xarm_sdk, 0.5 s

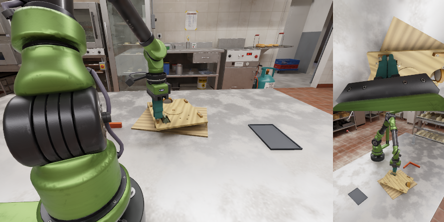R 341 -104 58, 0 0 -100, 94 35 0, 6. Camera -174 -122 314, 90 -2 -43, -3 -100 -1
arm.set_servo_cartesian([341.4, -103.8, 58.1, -179.8, 0.1, 110.6])
arm.set_gripper_position(55)

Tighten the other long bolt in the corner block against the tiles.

arm.set_servo_cartesian([339.2, -104.1, 58.1, -180.1, 0.5, 79.2])
arm.set_gripper_position(101)
